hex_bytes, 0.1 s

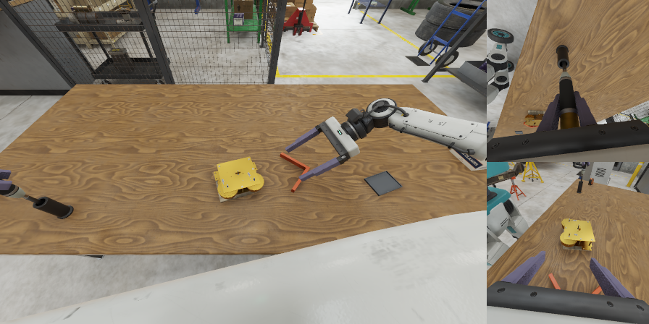R 177 450 326, -75 64 -16, -21 0 98, 110. L -616 371 213, 43 81 39, -67 0 74, 32. Base. Head -12 54. Camera 579, 0 81 59, 100 0 0

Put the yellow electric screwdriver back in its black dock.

80080080080080080024A8407F4871800800800D47800800800800800
